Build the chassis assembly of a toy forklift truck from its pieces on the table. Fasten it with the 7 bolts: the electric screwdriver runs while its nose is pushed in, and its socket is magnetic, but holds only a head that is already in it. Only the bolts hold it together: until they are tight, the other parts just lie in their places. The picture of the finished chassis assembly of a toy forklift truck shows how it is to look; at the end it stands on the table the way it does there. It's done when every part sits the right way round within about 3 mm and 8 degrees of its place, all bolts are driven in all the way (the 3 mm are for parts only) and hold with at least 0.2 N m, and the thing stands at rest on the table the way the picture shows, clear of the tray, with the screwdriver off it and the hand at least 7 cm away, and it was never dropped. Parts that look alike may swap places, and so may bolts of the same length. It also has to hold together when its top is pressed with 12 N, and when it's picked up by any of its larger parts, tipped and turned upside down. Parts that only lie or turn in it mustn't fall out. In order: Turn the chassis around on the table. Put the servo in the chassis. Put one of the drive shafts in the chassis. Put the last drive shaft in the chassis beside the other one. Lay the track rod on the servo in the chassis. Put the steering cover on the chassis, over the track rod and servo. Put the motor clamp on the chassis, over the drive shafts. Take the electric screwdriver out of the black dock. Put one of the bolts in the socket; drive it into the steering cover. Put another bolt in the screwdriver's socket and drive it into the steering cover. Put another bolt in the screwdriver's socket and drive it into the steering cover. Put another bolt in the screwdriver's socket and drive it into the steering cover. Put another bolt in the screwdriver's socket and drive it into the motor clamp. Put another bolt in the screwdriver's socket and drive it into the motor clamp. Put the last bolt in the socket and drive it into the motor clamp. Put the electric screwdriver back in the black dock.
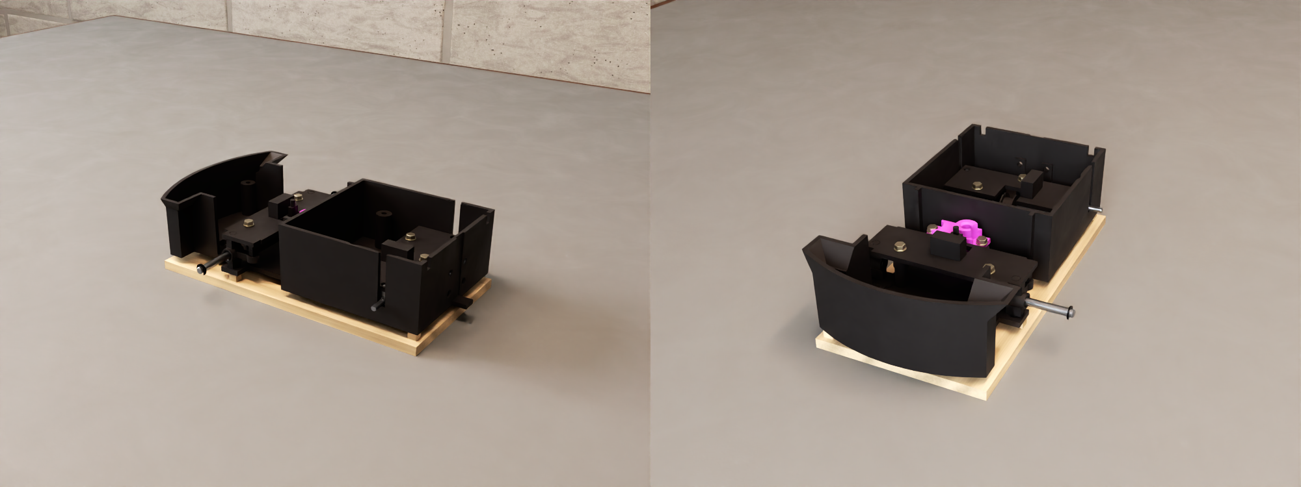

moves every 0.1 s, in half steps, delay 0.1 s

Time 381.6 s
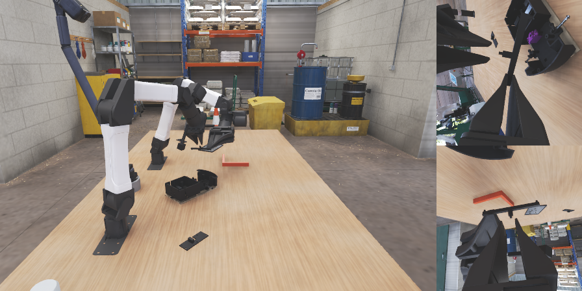C517 R480581519518574564404500527017 L487584520485545412526588540006

R506538525
R505534522498504501500
R505534517
R504532516
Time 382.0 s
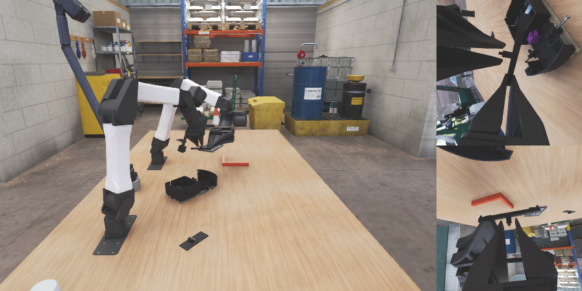C517 R481583522518574565404499527017 L487584520485545412526588540006

R503530512
hold
hold
hold
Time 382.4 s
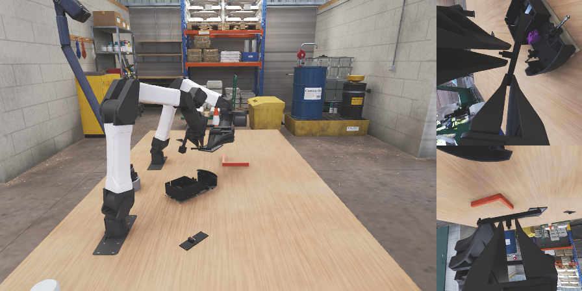C517 R481584522518574565404499528017 L487584520485545412526588540006

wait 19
R501520502496504500500
R499510492494504501500
R498506486492504501500
R497506484
R498508481490504502500
hold
R501504487493504499500
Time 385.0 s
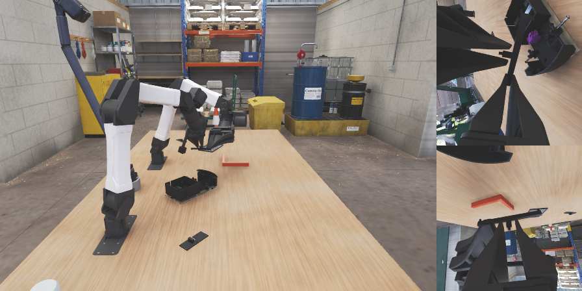C517 R481584522518575564404499528017 L487584520485545412526588540006

R499498498499500498500
R500496504502500499500
R500494504
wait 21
R502494506
R502492510506498498500
R502488514507498497500
R503486516508496499500
R503486516510496498500
R503486518
hold
R500488511506498498500
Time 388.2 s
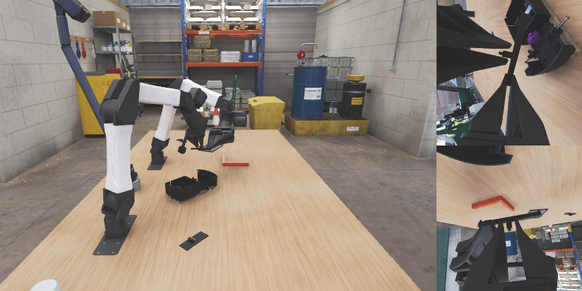C517 R481584522518575564404499528017 L487584520484545412526588540006

R502492504501500497500
R501494502
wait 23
R501494502502500499496
hold
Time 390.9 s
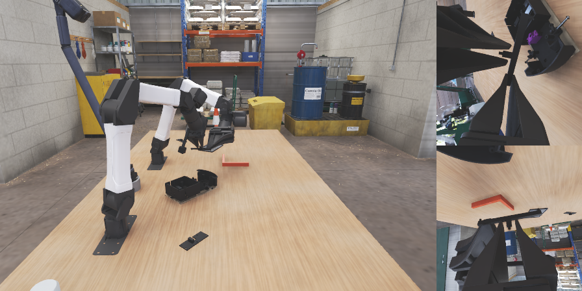C517 R481584522518575564404499528015 L487584520484545412526588540006

R501494502499500498497
hold
R501494502499500498497
hold
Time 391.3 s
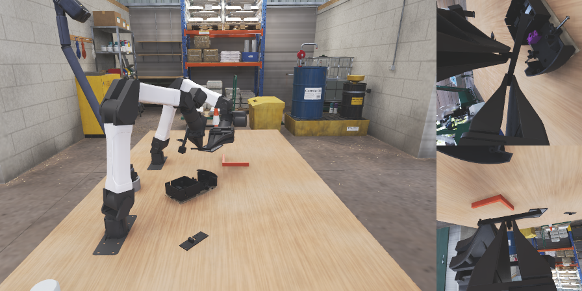C517 R481584522518575564404499528006 L487584520484545412526588540006

R501494502500500500497
hold
hold
R501494502499500498506
L499508494496500506522
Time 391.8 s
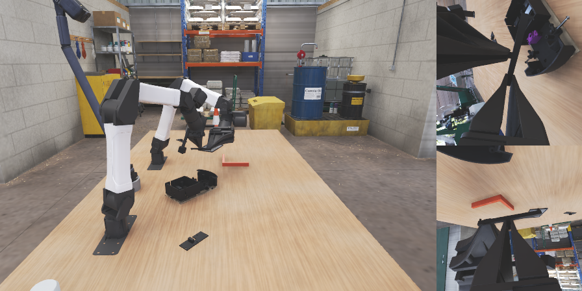C517 R481584522518575564404499528005 L487584520484545412526588540006

L498506496497500503500
L500500500498500501500
L500498500499500498500
hold
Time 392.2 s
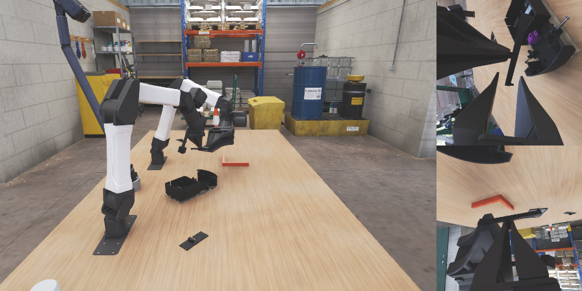C517 R481584522518575564404499528005 L487584520485545412526588540028

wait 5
L498498510500500500500
L495496528502504504500
L498492546504504505500
L515484561505500502500
L528484560506496499500
L521492545
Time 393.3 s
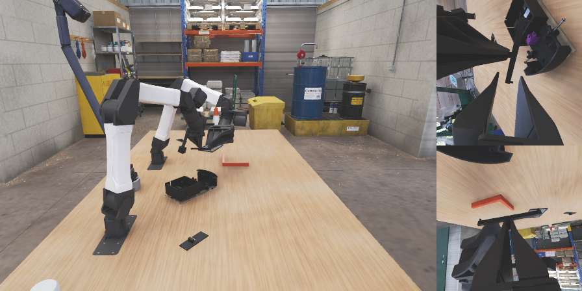C517 R481584522518575564404499528005 L489582526485546412526587541028

hold
hold
L499512509504502505500
hold
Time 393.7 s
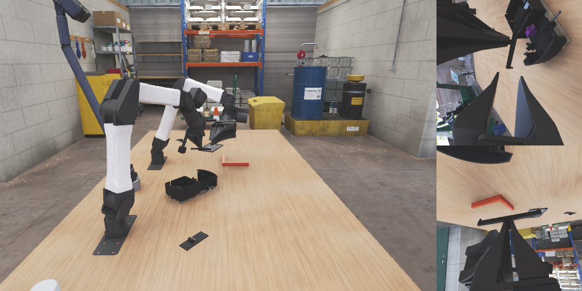C517 R481584522518575564404499528005 L490580529487546412526587542028

hold
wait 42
R500496500
R498514479487512510500 L513516516508496503500
R492540449468526522500 L527524532515490505500
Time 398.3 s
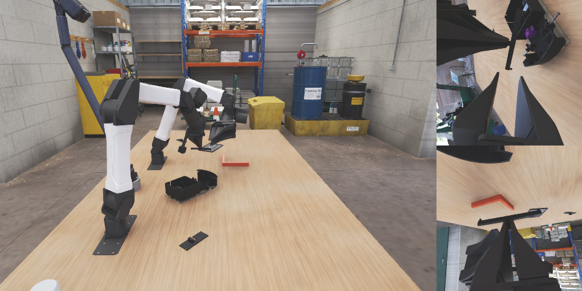C517 R481584522518575564404499528005 L490580529486546412527587541028

R490560424452542536500 L544532562521480504500
R488574411438552544500 L563540593528470504500
R489578403429558548500 L571542616530464505500
R491574397424562547500 L572544624532462504500
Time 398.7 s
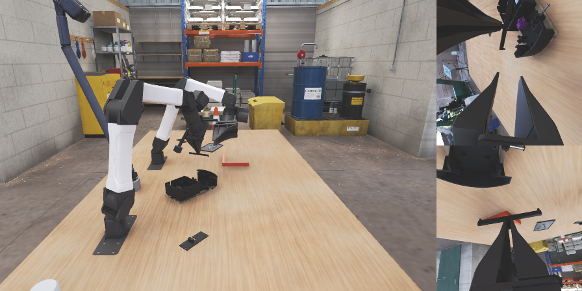C517 R480591515514588546410492543005 L496583539496553415521584551028

R490564400425560543500 L565544629532462504500
R491554408429556537500 L558542632532462504500
R495544422439546530500 L554540638530462505500
R500536439451536523500 L552540643530460505500
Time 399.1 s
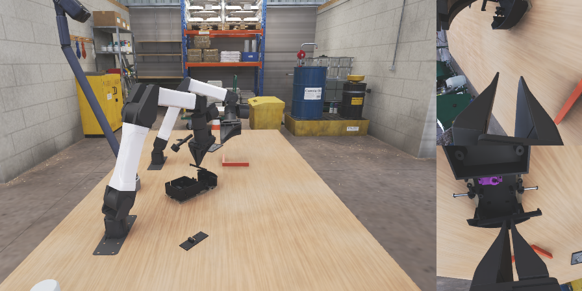C517 R479600505504599516424493565005 L504587558511562423510577563028

R502524454465526515500 L547542647531460506500
R502514469475518508500 L538544651531460506500
R501506478 L532544652530462509500
L525544650530462509511
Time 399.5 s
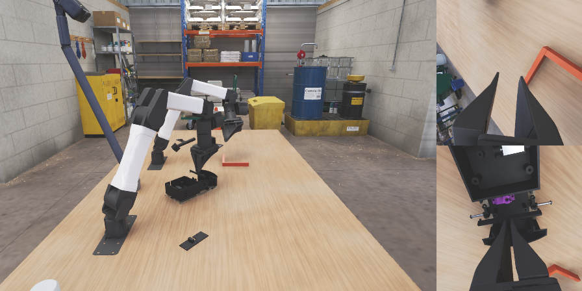C517 R479602501499600504431496572005 L509591578524571434495569572028

L515544648529462512500
L502544647529460512500
L491542647528460514500
L482542651528460514500
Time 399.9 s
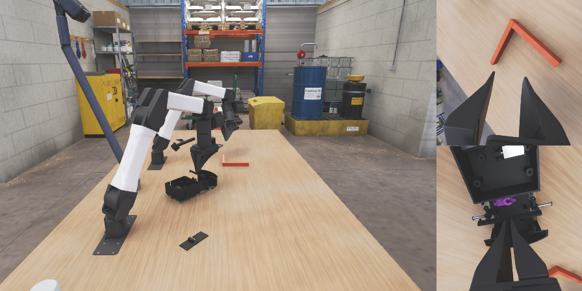C517 R479602501498600503431496573005 L510594596531578445480561576039

L474540654526460515500
L466538656526462515500
L456536653524462516500
L450534649525462518500
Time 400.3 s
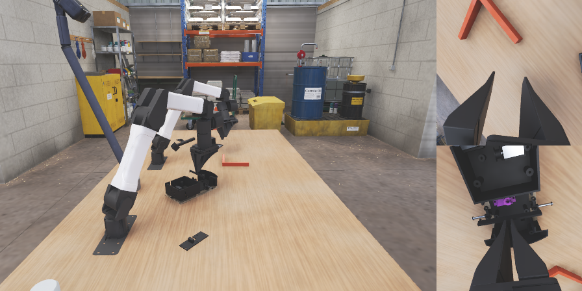C517 R479602501498600503431496573005 L505598616535584460462552577039

L442534644523460518500
L435536638521460519500
L427534635522460521500
L421530631520460522500
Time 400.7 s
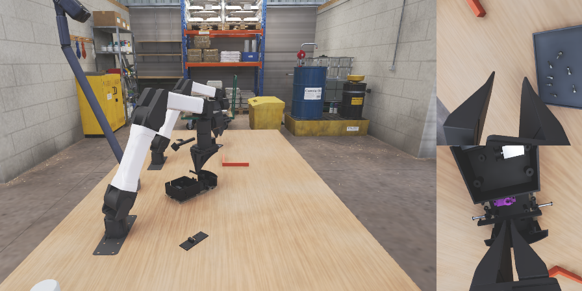C517 R479602501498600503431496573005 L495601637535590476443541571039

L413526628520462522500
L406524622520462522500
L400526617518462523500
L395526612516462523500
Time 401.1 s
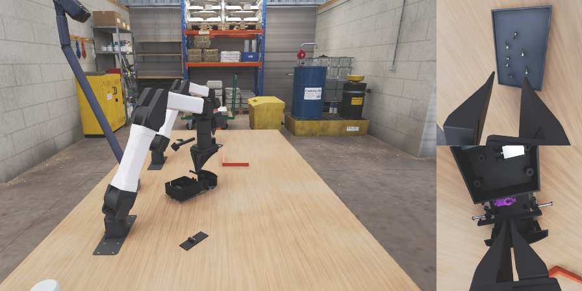C517 R479602501498600503431497573005 L483603652532594487429532563039

L394528608515462524500
L390528603515462524500
L382528596513460525500
L376528587513460525500
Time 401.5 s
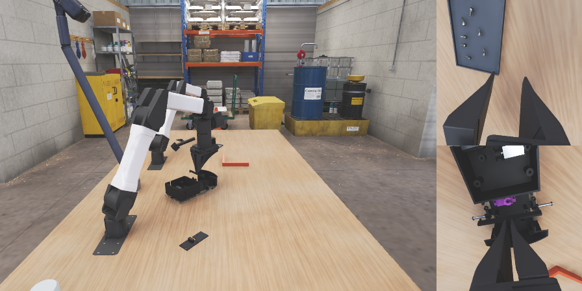C517 R479602501498600503431497573005 L468605665524597498417522551039

L370524583511460526500
L365522581511460526500
L363518576510462524500
L362516565509462522500
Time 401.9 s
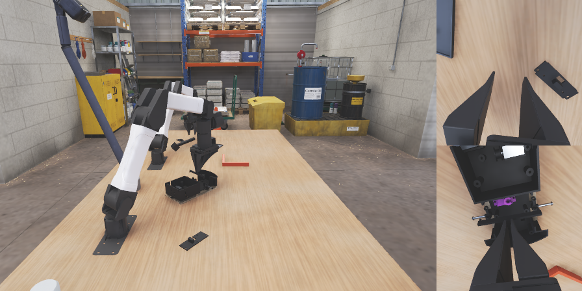C517 R479602501498600503431497573005 L448607677513599506406511533039

L380514551506468519500
L403514539505474517500
L436512529
L463512520
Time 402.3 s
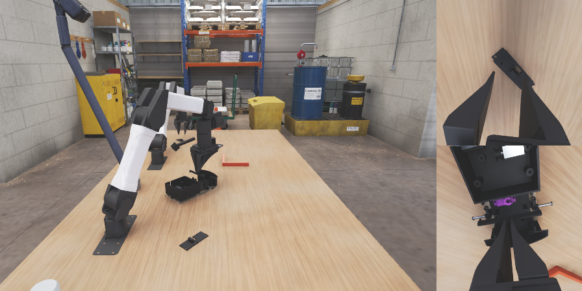C517 R479602501498600503431497573005 L432607682506599510402504520039

L481512517502494506500
hold
hold
L493512514502496504500
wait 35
R501508493493502503500
R498514494491500504500
R495524498488500507500
